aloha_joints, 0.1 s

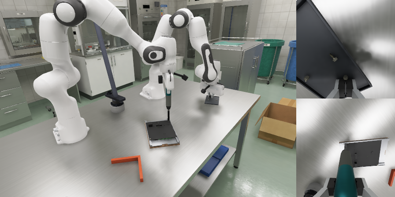R joints 29 9 24 125 -5 46 11, 398 77 223, -1 1 -100, 70 -71 -1, 31. L joints -6 26 -18 146 37 12 19, 428 579 16, 0 0 -100, -97 22 0, 2. Camera 964 -655 585, -64 65 -41, 73 69 -5
[-0.104, 0.445, -0.307, 2.544, 0.643, 0.216, 0.333, 0.02, 0.502, 0.164, 0.416, 2.180, -0.089, 0.810, 0.186, 0.39]

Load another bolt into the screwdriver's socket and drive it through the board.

[-0.012, 0.354, -0.407, 2.585, 0.559, 0.271, 0.408, 0.00, 0.503, 0.168, 0.415, 2.186, -0.094, 0.800, 0.191, 0.00]
